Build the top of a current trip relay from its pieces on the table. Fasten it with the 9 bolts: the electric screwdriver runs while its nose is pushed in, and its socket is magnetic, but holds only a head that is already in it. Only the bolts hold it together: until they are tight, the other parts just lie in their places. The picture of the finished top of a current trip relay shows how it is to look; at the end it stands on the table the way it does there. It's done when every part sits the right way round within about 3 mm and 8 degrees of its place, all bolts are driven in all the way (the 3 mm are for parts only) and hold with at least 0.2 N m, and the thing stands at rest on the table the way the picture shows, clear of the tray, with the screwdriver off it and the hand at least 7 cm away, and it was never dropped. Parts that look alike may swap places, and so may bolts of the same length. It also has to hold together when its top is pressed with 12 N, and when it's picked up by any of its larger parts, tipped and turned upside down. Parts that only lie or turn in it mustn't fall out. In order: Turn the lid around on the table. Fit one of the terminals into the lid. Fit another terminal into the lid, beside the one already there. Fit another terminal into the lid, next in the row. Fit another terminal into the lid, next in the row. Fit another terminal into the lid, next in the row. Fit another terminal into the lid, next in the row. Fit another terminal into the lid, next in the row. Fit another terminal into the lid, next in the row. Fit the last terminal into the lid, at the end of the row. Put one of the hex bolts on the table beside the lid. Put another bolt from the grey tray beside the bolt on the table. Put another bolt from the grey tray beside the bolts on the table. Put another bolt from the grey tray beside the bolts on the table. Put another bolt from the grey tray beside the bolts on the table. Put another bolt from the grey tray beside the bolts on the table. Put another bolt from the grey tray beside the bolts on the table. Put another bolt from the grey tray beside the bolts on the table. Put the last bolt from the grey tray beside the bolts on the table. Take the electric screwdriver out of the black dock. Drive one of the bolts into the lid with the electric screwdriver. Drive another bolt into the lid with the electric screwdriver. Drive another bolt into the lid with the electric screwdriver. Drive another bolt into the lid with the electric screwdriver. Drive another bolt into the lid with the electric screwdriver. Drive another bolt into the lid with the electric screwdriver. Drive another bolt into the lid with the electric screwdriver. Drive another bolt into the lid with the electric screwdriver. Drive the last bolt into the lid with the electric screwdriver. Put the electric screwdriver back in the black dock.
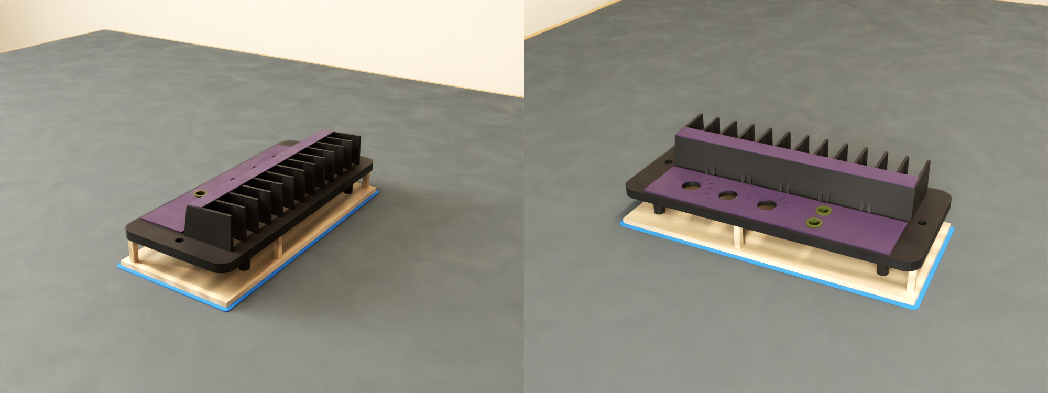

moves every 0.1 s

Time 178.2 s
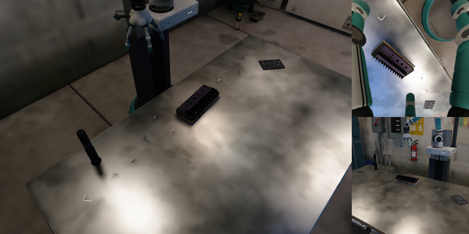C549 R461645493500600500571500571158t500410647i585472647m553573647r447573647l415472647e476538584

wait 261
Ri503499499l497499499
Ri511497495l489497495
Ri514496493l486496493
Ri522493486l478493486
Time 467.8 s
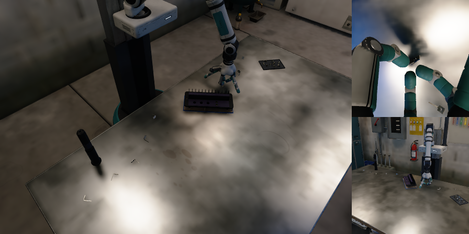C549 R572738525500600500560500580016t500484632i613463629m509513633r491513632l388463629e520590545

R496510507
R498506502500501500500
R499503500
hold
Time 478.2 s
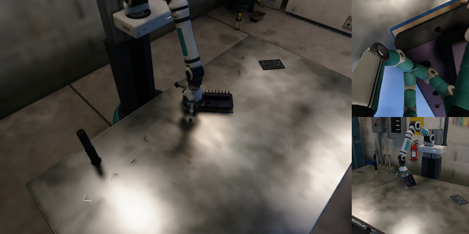C549 R522732471500600509599498517000t500493632i601468638m505507633r495506632l399467638e489584511

hold
hold
hold
hold
hold
hold
hold
hold
hold
hold
hold
hold
hold
hold
Rm499499500
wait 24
Rr500499500
R499500501501499500500
R499500502
hold
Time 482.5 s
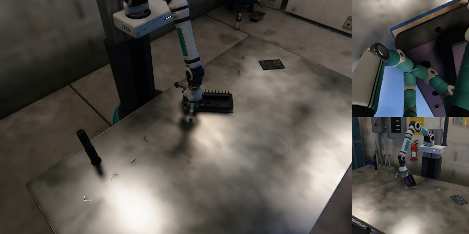C549 R521732471500600510598498517000t500493632i601468638m505507633r494506633l399467638e489584511

hold
hold
hold
hold
Rt500502499
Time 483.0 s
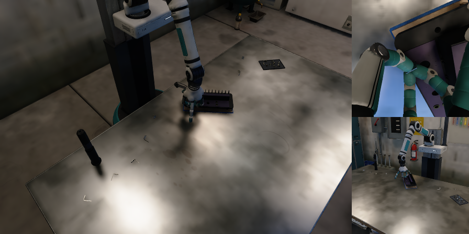C549 R521732471500600510598498517000t500493632i601468638m505507633r494506633l399467638e489584511

Rt500501500m500499500
Rt500499500m500501500r500501500
Rm501501500
Rt500499499r499501500
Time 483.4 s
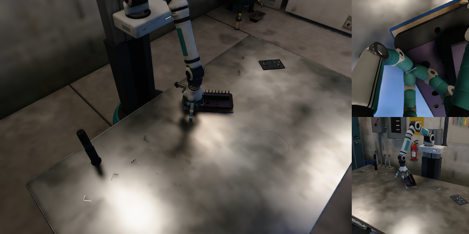C549 R521732471500600510598498517001t500491632i601468638m505507633r494506632l399467638e489584511

Rt500499499m501502500r499502500
Rt500497499m502503500r497504500
Rt500496500m503504501r497504501
Rt500498500m503504501r497504501
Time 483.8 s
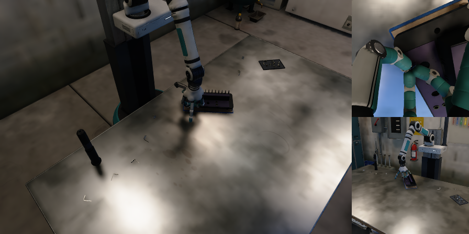C549 R521732471500600510598498517008t500488632i601468638m507509633r492509632l399467638e489584511

hold
Rt500499501i501499499m503505501r497505502l499500499
Rt500495500i506498496m505506500r496507501l494498496
Ri507497495m505506500r497507501l491497494
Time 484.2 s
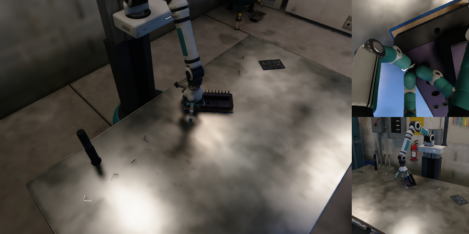C549 R521732471500600510598498517017t500485632i604466636m510514633r489513632l396466636e489584511

Rt500495501i507498495m502503500r498506501l491497493
Rt500497501i507498495m500501500r498505501l494498495
Rt500495501m501501500r496507501
Rt500494501i504499497
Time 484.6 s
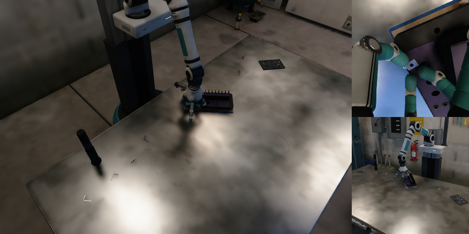C549 R521732471500600510598498517026t500481632i612464630m512517633r487519632l388463630e489584511

Rt500494501l499500499
Rt500495501m501501500r497504501l499500499
Rt500493500m502503500r496505501
R499500501t500493500m502503500
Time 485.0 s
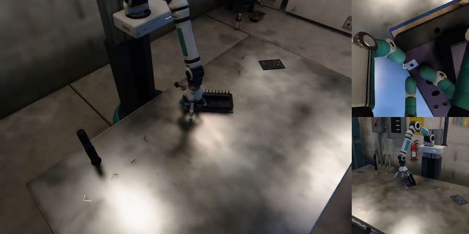C549 R521732471500600510598498517035t500474632i613464629m514519633r484523632l388463629e489584511

Rr497503501
Rt500498501
R499499500t500503500m499499499r499500500l500500501
R499497500t500510496i498500502m496494496r504494497l504501503
R499493501t500516491i495501504m492489492r508489493l506502505
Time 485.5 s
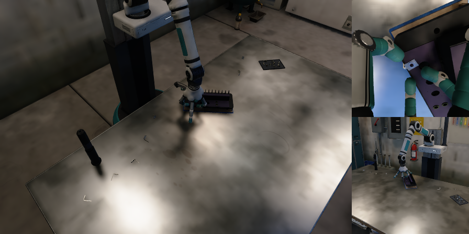C549 R521731471500600510598498517036t500474632i613464629m514519632r483523632l387463629e489584511

R499488501t500515490i492502507m492489491r509488492l508503507
R499483501500497500500t500495504i502499498m504505503r499501503l498499498
R499481501500492499500i504499496l494498495
R499485501501477497500m507510507
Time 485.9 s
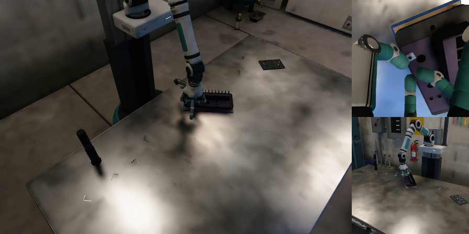C549 R521725471500600510597497523025t500479630i611464631m512516630r487518630l394465636e488579514

R499491500501461496500
R499495499501452495500l496499496
R499497499501450495500i502499498l497499497
R499499500501457495500
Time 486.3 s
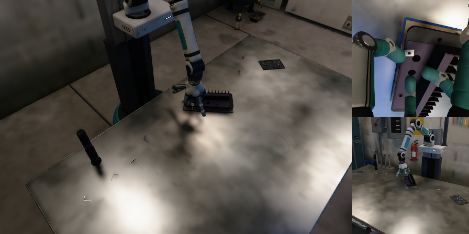C549 R521723471500599512564491576035t500475633i609465633m515520633r485521633l390464632e487578514

R500500500501465496500l496499496
R499499500501470496500i504499496
R499499500501471497500
R499501499500474497500
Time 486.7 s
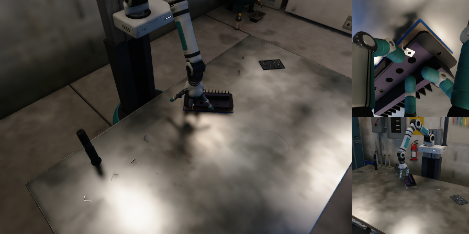C549 R521723471500599513526487596035t500475633i609465633m515520633r485521633l389464631e487579513

R500504498500479497500i502499498
R500505498500488498500
R501505500
R500504501i504499496
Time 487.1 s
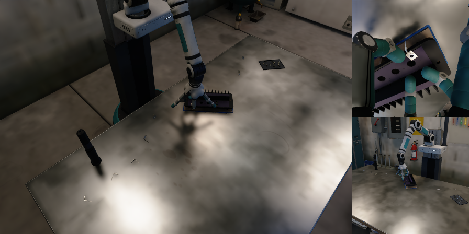C549 R522725470499599514500486599035t500475633i608465633m515520633r485521633l389464631e488581512

R500501501
R499499500500500500500
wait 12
Rl498499498
R499501501500499500500t500501500r501500500
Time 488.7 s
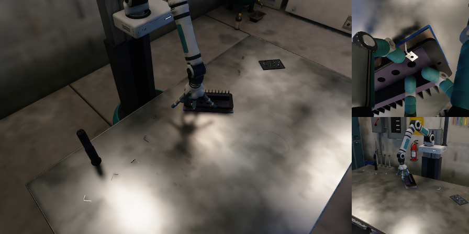C549 R522725470499599514501486599035t500475633i608465633m515520633r485521633l389464631e488582512

R499504501500496500500t500503498i503499497m498498498r502498498l499499499
R498508501500494500500t500506496i501500499m497496497r503495497l502501501
R498512501500492500500t500508495i497501502m495493496r504493496l505502504
R498512502500493500500i495501504l506502505
